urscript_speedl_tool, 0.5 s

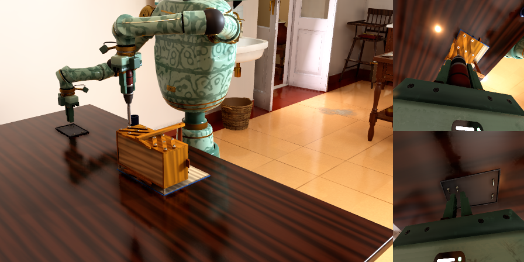R -585 711 1997, 0 100 0, 69 0 -73, 11. L -235 428 1527, 0 100 0, 51 0 86, 35. Base. Camera 757, 0 36 93, 100 -1 0

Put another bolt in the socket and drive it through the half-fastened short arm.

speedl(in_tool([0.001, -0.003, 0.009, 0.01, 0.00, -0.01]), a=5) # right
rq_move(230) # right
speedl(in_tool([0.000, 0.000, 0.000, 0.00, 0.00, 0.00]), a=5) # left
rq_move(196) # left
set_base([0.000, 0.000, 0.000])
